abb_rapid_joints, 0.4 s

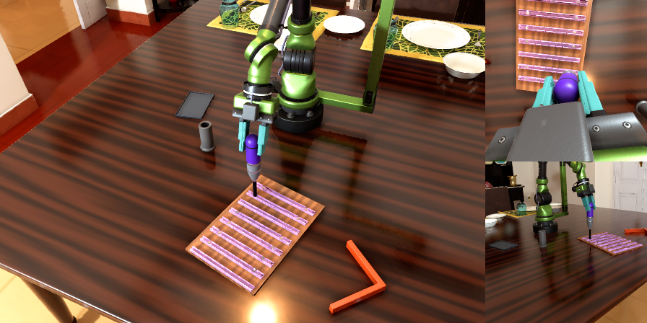R joints -7 2 -5 118 -11 46 -14, 394 14 189, 34 2 -94, 5 -100 0, 35. Camera 1064 321 819, -66 -33 -68, -41 91 -4
MoveAbsJ [-7.1,1.8,-5.4,118.2,-11.0,46.4,-14.0], vmax, fine, tool0;
g_MoveTo 35.2;

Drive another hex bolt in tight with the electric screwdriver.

MoveAbsJ [-7.0,1.7,-5.4,119.2,-10.5,45.1,-13.8], vmax, fine, tool0;
g_MoveTo 0.0;
